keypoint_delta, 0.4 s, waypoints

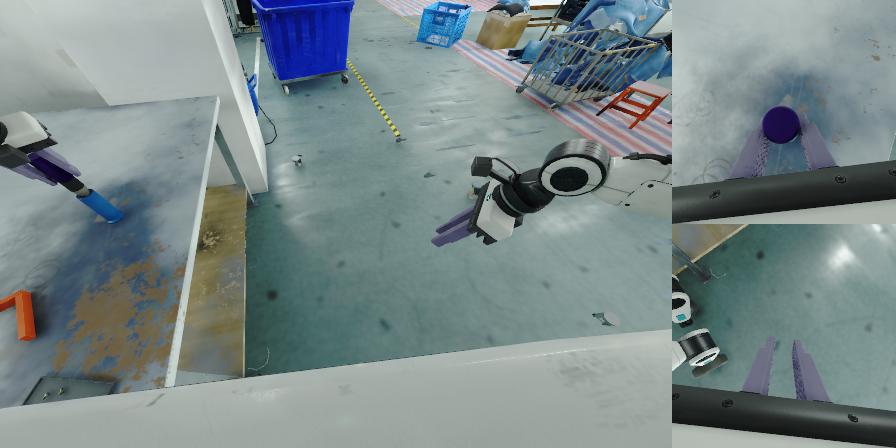R 248 445 288, -29 94 18, 54 0 84, 24. L -661 367 413, -31 88 35, 75 -1 67, 37. Base. Head -6 54. Camera 531, 0 81 59, 100 0 0

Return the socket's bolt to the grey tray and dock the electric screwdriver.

R500500500 L501508500472499475527499524 B500500500
